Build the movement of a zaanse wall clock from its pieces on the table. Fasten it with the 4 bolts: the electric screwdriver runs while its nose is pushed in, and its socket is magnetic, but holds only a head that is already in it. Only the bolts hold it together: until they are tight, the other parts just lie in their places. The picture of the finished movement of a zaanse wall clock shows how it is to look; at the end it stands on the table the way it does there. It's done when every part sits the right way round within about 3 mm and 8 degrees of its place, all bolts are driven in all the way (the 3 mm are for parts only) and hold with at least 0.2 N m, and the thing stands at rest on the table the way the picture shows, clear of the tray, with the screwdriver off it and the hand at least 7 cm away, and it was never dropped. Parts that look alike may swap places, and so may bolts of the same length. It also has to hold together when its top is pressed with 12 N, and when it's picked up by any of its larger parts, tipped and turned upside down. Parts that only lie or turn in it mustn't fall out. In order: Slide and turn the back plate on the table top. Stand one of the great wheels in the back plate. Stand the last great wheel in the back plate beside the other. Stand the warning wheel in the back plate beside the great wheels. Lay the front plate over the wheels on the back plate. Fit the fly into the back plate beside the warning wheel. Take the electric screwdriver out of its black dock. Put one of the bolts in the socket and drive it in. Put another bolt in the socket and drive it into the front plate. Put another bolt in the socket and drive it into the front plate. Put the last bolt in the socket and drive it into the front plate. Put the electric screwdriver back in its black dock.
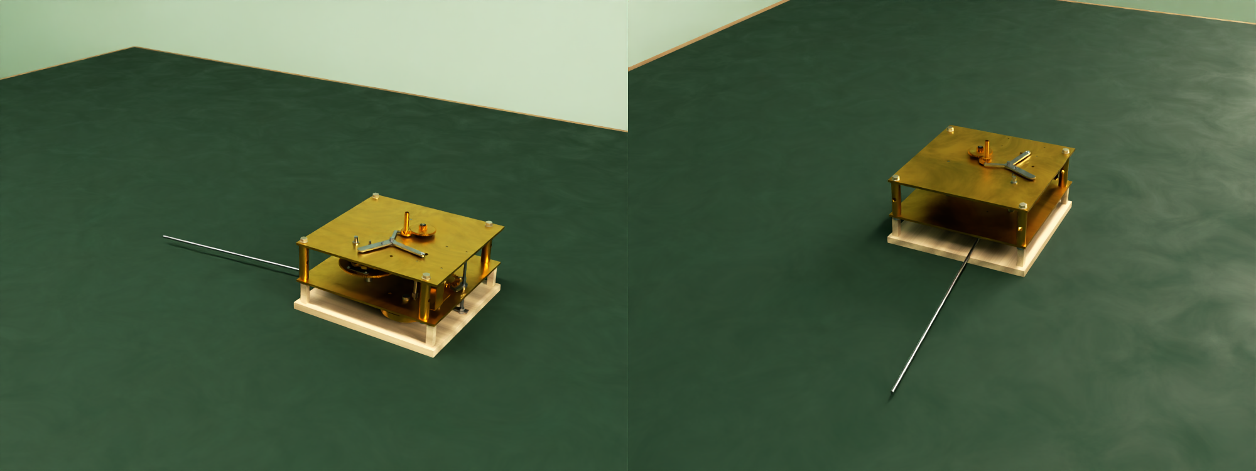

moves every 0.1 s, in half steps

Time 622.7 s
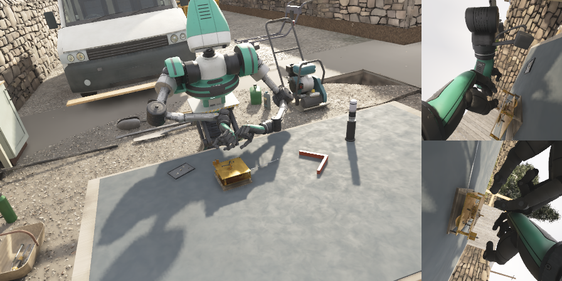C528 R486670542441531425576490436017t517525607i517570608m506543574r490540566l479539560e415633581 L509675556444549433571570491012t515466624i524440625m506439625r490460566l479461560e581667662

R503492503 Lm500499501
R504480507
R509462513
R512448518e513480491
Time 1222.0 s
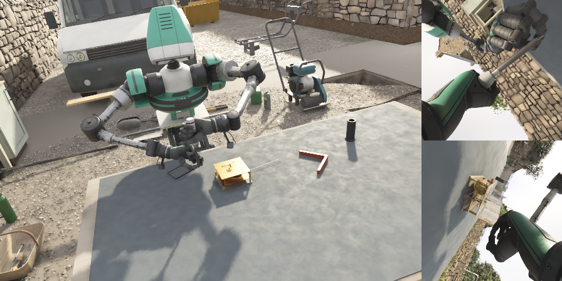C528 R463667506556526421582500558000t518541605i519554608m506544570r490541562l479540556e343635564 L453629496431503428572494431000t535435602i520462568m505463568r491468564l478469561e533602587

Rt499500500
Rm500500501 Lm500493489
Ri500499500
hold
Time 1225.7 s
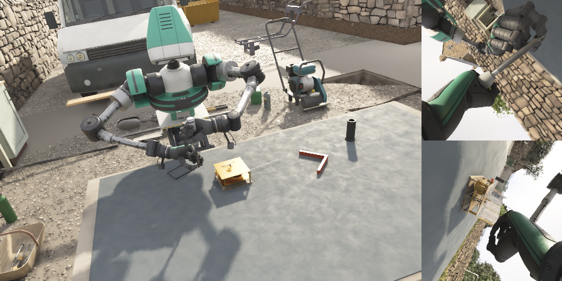C528 R463667506556526421582500558000t517541605i519554608m507543571r490541563l478540557e343635564 L452629498427500432568491427000t535435602i520462568m505463568r491468564l478469561e532602587

L491498520490518498500
L493498519490518498500i502494488
L495498519490518498500
L493496519492518498500m501493489e485498492
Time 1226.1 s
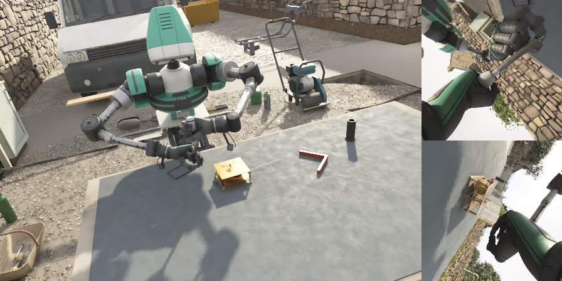C528 R463667506556526421582500558000t517541605i519554608m507543571r490541563l478540557e343635564 L450629502419497442558485420000t535435602i520462568m505463568r491468564l478469561e531603585

L493496519490518498500
L492496516490516498500
L494498515494512499500
L495496511496510499500t499496497
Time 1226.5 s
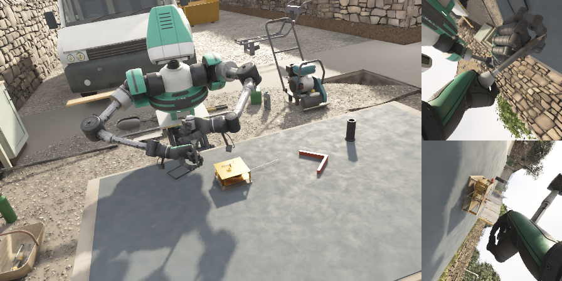C528 R463667506556526421582500558000t517541605i519554608m507543571r490541563l478540557e343635564 L449629506413494451549479415000t535435602i520462568m506463568r491468564l478469561e528603584

L499498506i501494489m500493489
hold
R500498502
Lm499493489
Ll500489487
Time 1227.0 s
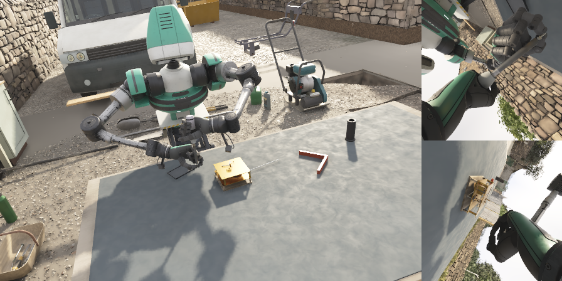C528 R463667506556526421582500558000t517541605i519554608m507543571r490541563l478540557e343635564 L448629506412494453547478414000t535435602i520462568m505463568r491468564l478469561e528603584

hold
hold
Li500494488
hold
hold
Lt498496498
hold
Ll499489487
hold
Li501494488m500493489
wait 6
Lt499496497
Li502494488
hold
Lm501493489
hold
hold
hold
Lt499496498
Li501494489m500493489
hold
Ll499490487
Lm499493489
L500502500
hold
Li500494488
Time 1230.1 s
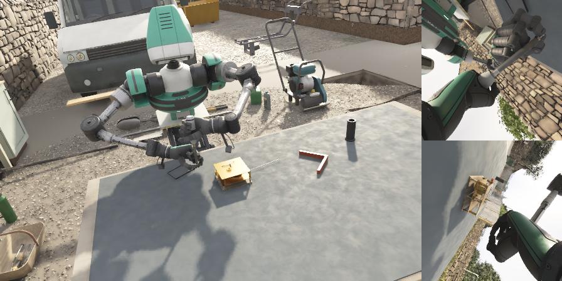C528 R463667506556526421582500558000t517541605i519554608m507543571r490541563l478540557e343635564 L449629506412494453547478414000t535435602i520462568m505463568r491468564l478469561e528604584

hold
L500500502
hold
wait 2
L500500500
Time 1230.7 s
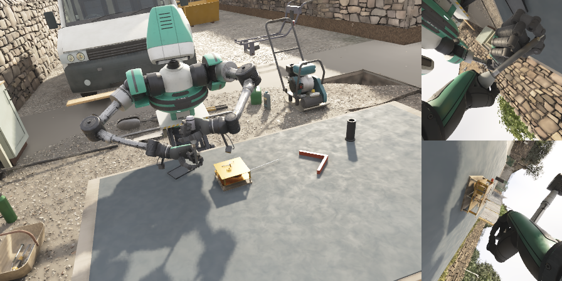C528 R463667506556526421582500558000t517541605i519554608m507543571r490541563l478540557e343634564 L448629506412494453547478414000t535435602i520462568m505463568r491468564l478469561e528604584

Li501494488
Lm500493489
hold
hold
Ll500489487
hold
hold
hold
hold
hold
Li502494488
Lm501493489
hold
hold
hold
hold
Li501494489m500493489
Ll499489487
hold
Lm499493489
Lt498495497
hold
Li500494488
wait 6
Li501494488
hold
Lm500493489
hold
hold
hold
hold
hold
Li502494488
hold
hold
Ll499490487
hold
L500500502
Lm501493489
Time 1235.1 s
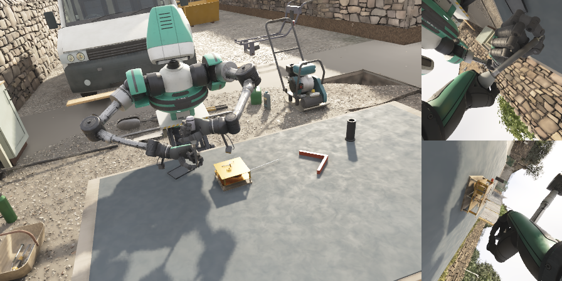C528 R463667506556526421582500558000t517541605i519554608m507543571r490541563l478540557e343634564 L448630506412494453547478414000t535435602i520462568m505463568r491468564l478469561e528604584

hold
Li501494488
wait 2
Lt499496497m500493489
hold
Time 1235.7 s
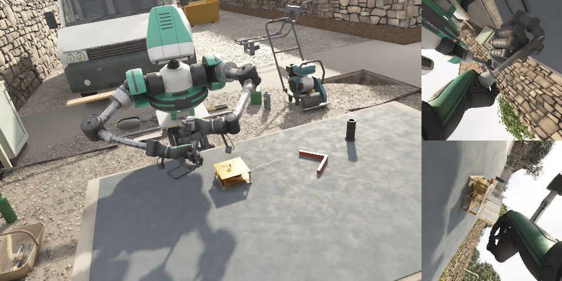C528 R463667506556526421582500558000t517541605i519554608m507543571r490541563l478540557e343635564 L448630506412494453547478414000t535435602i520462568m506463568r491468564l478469561e528604584

L500498500
Lm499493489
Ll500490487
hold
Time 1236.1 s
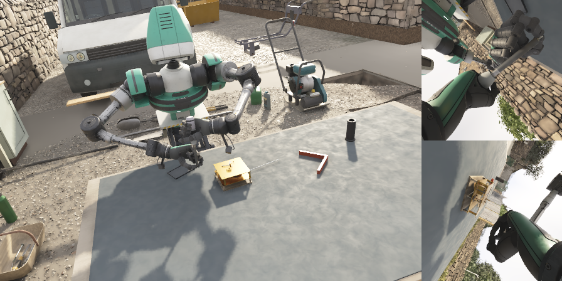C528 R463667506556526421582500558000t517541605i519554608m507543571r490541563l478540557e343635564 L448630506412494453547478414000t535435601i520462568m505463568r491468564l478469561e527604584

hold
Li500494488
hold
hold
hold
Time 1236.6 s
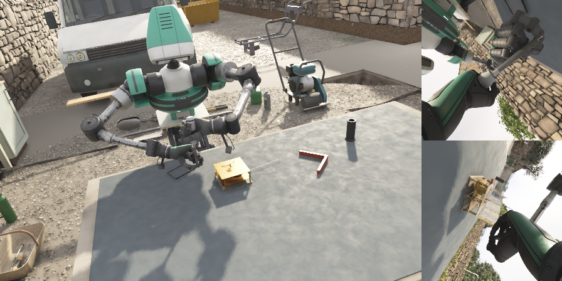C528 R463667506556526421582500558000t517541605i519554608m507543571r490541563l478540557e343635564 L448630506412494453547478414000t535435601i520462568m505463568r491468564l478469561e527604584

hold
hold
Lt499496498
Li501494488m500493489
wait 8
L500500500
Li502494488
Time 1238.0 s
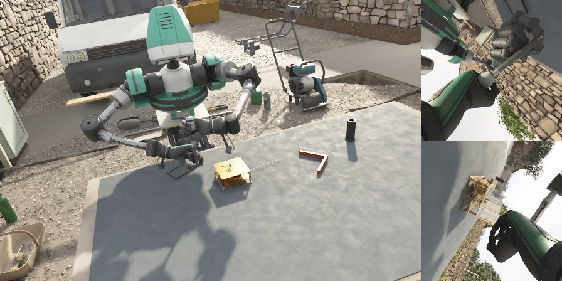C528 R463667506556526421582500558000t517541605i519554608m507543571r490541563l478540557e343635564 L449630506412494453547478414000t535435602i520462568m505463568r491468564l478469561e527604584

Lm501493489
L500496502
L500494502
L500492502
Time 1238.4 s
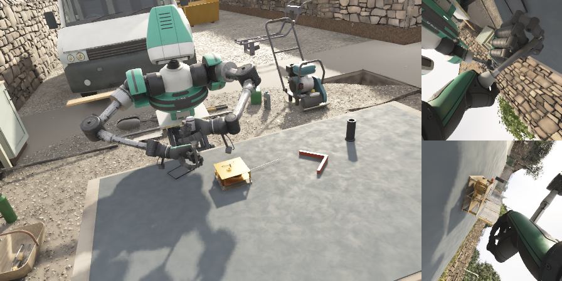C528 R463667506556526421582500558000t517541605i519554608m507543571r490541563l478540557e343635564 L448630506412494453547478414000t535435602i520462568m506463568r491468564l478469561e527604584

L500492502
L501490502i501494489m500493489
R500500500 L501488502l500491488
L500488502
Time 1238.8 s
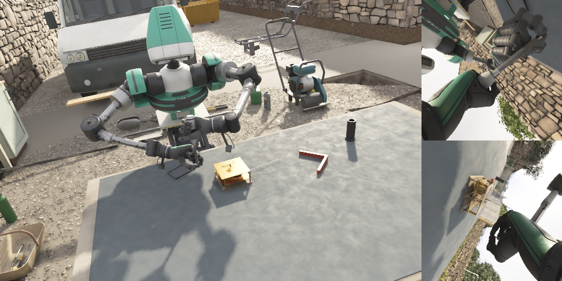C528 R463667506556526421582500558000t517541605i519554608m507543571r490541563l478540557e343635564 L449628506412494453547478414000t535435602i520462568m506463568r491468564l478469561e528603584

R500498502 L500500502m499493489
R500498502
hold
L500498500i500494488
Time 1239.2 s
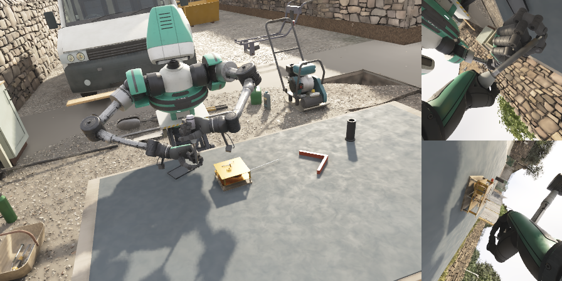C528 R463667506556526421582500558000t517541605i519554608m507543571r490541563l478540557e343634564 L449628506412494453547478414000t535435602i520462568m505463568r491468564l478469561e528603584

hold
hold
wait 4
Li501494488
hold
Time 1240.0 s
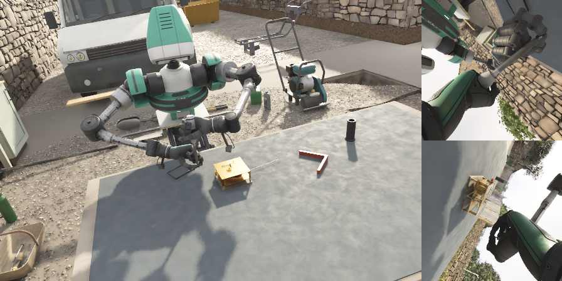C528 R463667506556526421582500558000t517541605i519554608m507543571r490541563l478540557e343635564 L449628506412494453547478414000t535435602i520462568m505463568r491468564l478469561e528603584

Lm500493489
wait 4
Lt499495497
hold
hold
hold
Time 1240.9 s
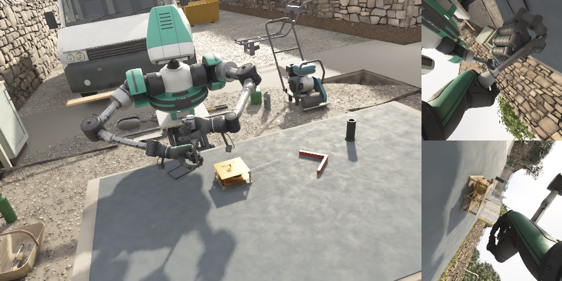C528 R463667506556526421582500558000t517541605i519554608m507543571r490541563l478540557e343635564 L449628506412494453547478414000t535435602i520462568m505463568r491468564l478469561e528603584

hold
Li502494488m501493489
hold
hold
Lt498495497
hold
Lm500493489
Li501494489
hold
Lm499493489
hold
hold
hold
hold
Li500494488
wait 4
Li501494488
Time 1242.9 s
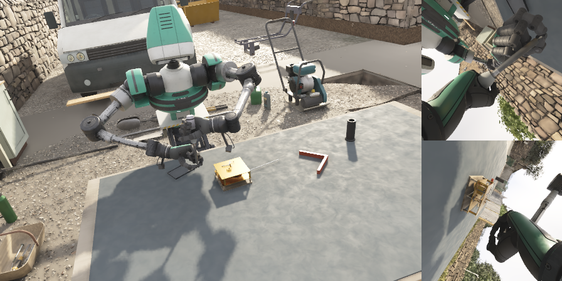C528 R463667506556526421582500558000t517541605i519554608m507543571r490541563l478540557e343635564 L449628506412494453547478414000t535435602i520462568m505463568r491468564l478469561e528603584

hold
hold
Lm500493489
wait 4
Lt499496497
Li502494488
hold
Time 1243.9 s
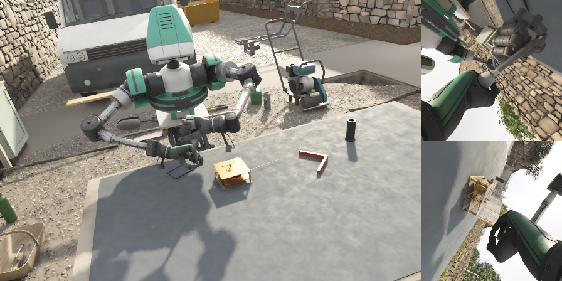C528 R463667506556526421582500558000t517541605i519554608m507543571r490541563l478540557e343635564 L449628506412494453547478414000t535435602i520462568m505463568r491468564l478469561e528603584

hold
hold
Lm501493489
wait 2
Li501494488
hold
Lm500493489
hold
Lr499490492
Lm499493489
hold
Li500494488
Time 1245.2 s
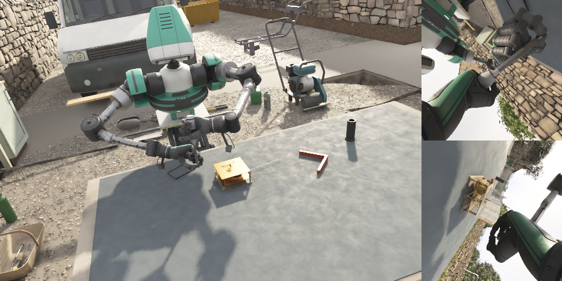C528 R463667506556526421582500558000t517541605i519554608m507543571r490541563l478540557e343635564 L449628506412494453547478414000t535435602i520462568m505463568r491468564l478469561e528603584

Lr499490491
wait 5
Li501494488
hold
hold
R499498504t501507497i501493496r500500499
R497498505t502514492i503486491m500500499r500500498l501500499 L502496499m500493489
R491496510t502511493i503489492r500500499 L511498497502496499500
R488492515t501505497i501495497m500500501r500500501l500500501 L520502493504494499500t499496498
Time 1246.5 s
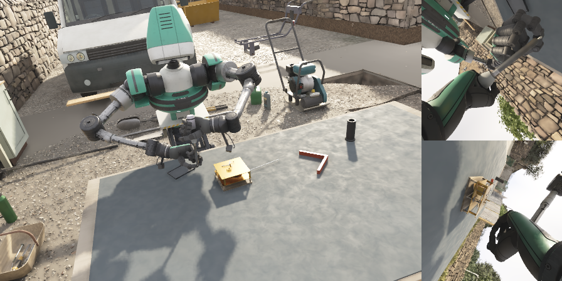C528 R462667507556526421582500558000t518542605i519552607m507543570r490541562l479540556e342634564 L449628506412494453547479415000t535435602i520462568m505463568r491468564l478469561e528603584

R483478518502500499500t500495500i499505500m500500502r500500502l500499502 L536510488506488500500
R477462519504500499500t500495501i499506501m500499503r500500502l500499503 L548516483510484501500
R474442514507498498500t500492502i499507501m500500502r500500502l500500502 L562524476512480501500
R471424509507498496500i499505501m500500502 L569532470513478499500
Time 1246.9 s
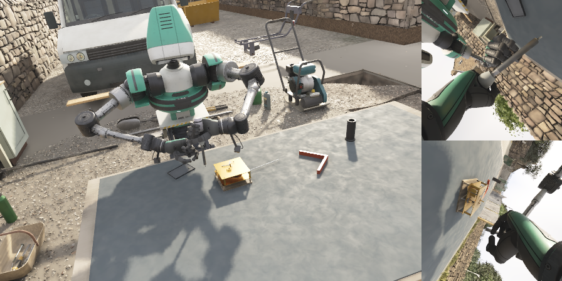C528 R458660510556527422581498558000t518537606i518557608m507543573r490541565l479539559e336628566 L459632502417496444556484419000t535435602i520462568m505463568r491468564l478469561e532605586

R470418503512500495500l500500501 L571536471513476499500i502494488
R468416498516502494500i500501500r500499501e473454518 L567536474513478499500
R466428497521506491500 L554534481510482501500
R461444500523510489500 L543534486508486500500
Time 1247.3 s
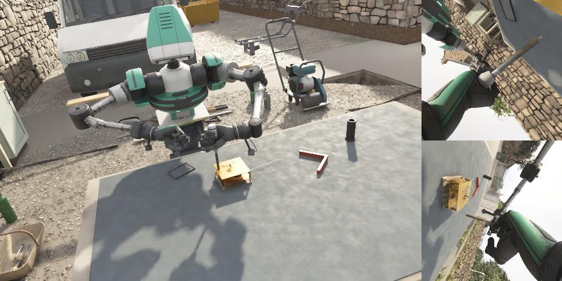C528 R451644510556533424582488556003t517534606i518560608m507543574r490540566l479539560e331619570 L473639496427501432568491427000t535435602i520462568m505463568r491468564l478469561e536609589

R457462499527514490500 L525532492506492500500
R457472499530516489500 L514526495504496499500m501493489
R457482497532518487500 L502520499i501494488r499491490
R457488497532520487500 L500514500
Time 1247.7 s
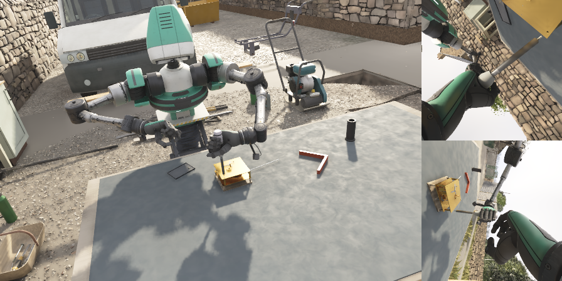C528 R442638510551545427586471542003t517534607i518560608m507543574r490540566l479539560e325615576 L477646495429503429570493429000t535435602i520462568m506463568r491468564l478469561e536613589

R457490497532522489500
R457492497529524491500
R459496498529524493500 L500498502t499495497m500493489
R459498500529524491500
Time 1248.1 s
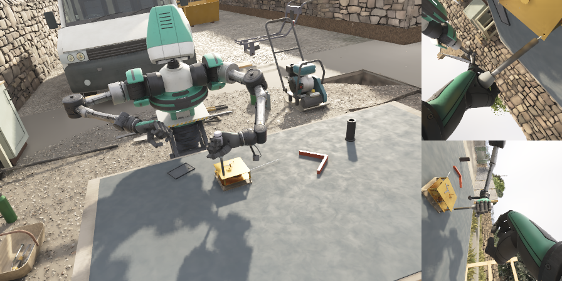C528 R433637510543557430589459521003t517534607i518560608m507543574r490540566l479539560e321610582 L477647495429503429570493429000t535435602i520462568m506463568r491468563l478469561e536613589

R461498500531526491500
R461498498531526493500 Lm499493489r499490491
R464496497530526495500 Li500494488
R462494495530528497500
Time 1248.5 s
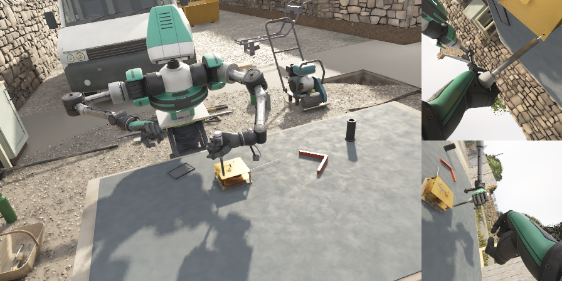C528 R425638509534569436588453496003t517534607i518560608m507543574r490540566l479539560e319610588 L476647495429503429570493429000t535435602i520462568m505463568r491468563l478469561e536613589

R464494495529528499500
R464494497529528499500
R466496497529528499500
R468498496529526499500 Lr498490491
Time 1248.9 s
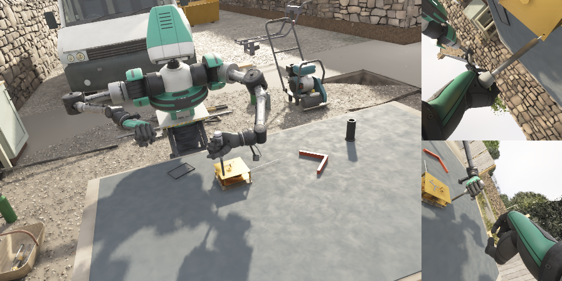C528 R417637509523581446584456469003t517534607i518560608m507543574r490540566l479539560e317610590 L476647495429503429570493429000t535435602i520462568m505463568r491468564l478469561e536613589

R468498496529526501500
R466496496529526501500
R468498496531526502500
R468498496530524503500 Li501494488
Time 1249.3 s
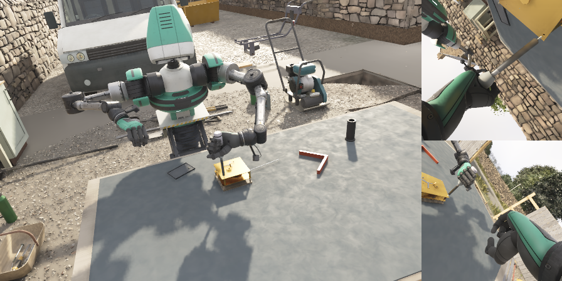C528 R410637508514591461576465446003t517534607i518560608m507543574r490540566l479539560e318609590 L476647495429503429570493429000t535435602i520462568m505463568r490468564l478469561e536613589

R468502496532524504500 Lr499490491
R466502496532524504500
R464506495532522506500
R462508495530520505500e508484485 Lm500493489
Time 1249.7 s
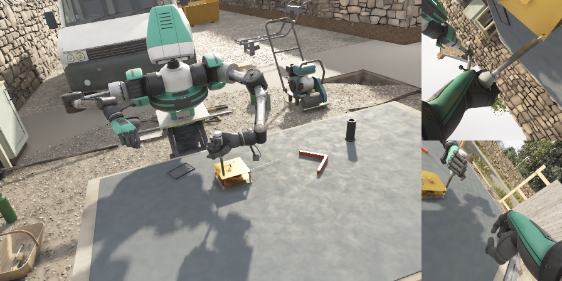C528 R403639508506598481567481428003t517534607i518560608m507543574r490540566l479539560e319608587 L476647495429503429571493429000t535435602i520462568m505463568r491468564l478469561e536613589

R462508495527518507500
R466506496523514506500 Lt498495497
R473510499519510505500
R482506498514506503500
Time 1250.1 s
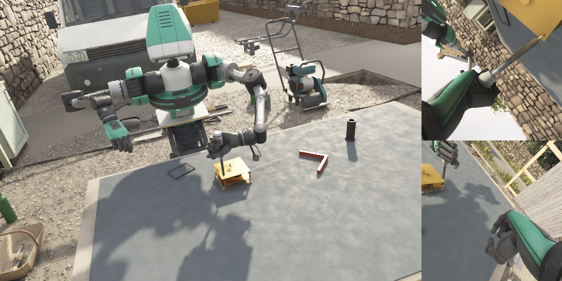C528 R396640508501600497559497419003t517534607i518560608m507543574r490540566l479539560e320606586 L476647495429503429570493429000t535435602i520462568m505463568r491468564l478469561e535613589

R490502498
Li502494488r499490491
R500498502500500502500
hold
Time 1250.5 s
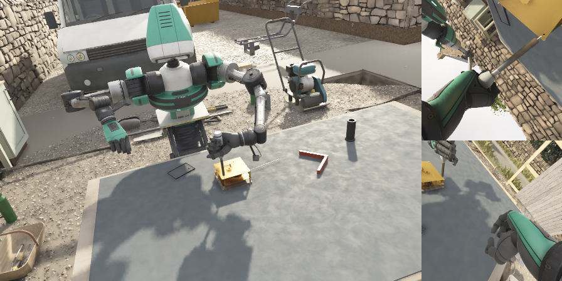C528 R395641507500600500558500419003t517534607i518560608m507543574r490540566l479539560e320605585 L476647495429503429570493429000t535435602i520462568m505463568r491468564l478469561e535613589

Lm501493489
hold
hold
hold
Li501494489
Lm500494489
hold
hold
Lm499493489
hold
hold
Lt499496496
hold
hold
Li500494488r500490492
Lt499496498
hold
Lr499490491
Lt499496498
Li501494488
Lt499496498m500494489
hold
hold
hold
hold
Lr498490491
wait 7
Lm501493489
hold
hold
Lr499490491
hold
Li502494488m500493489
hold
Lt498496498
hold
Lm499493489
Li501494488
hold
hold
Lt499495497
hold
hold
hold
L502500500i501494488
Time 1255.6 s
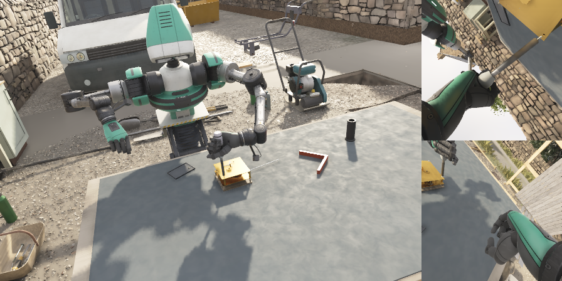C528 R395641507500600500558500419003t517534607i518560608m507543574r490540566l479539560e320605585 L476647495429503429571493429000t535435602i520462568m505463568r491468564l478469561e535613589

L502502499
Lr500491490
L500500500
hold
Lm500493489
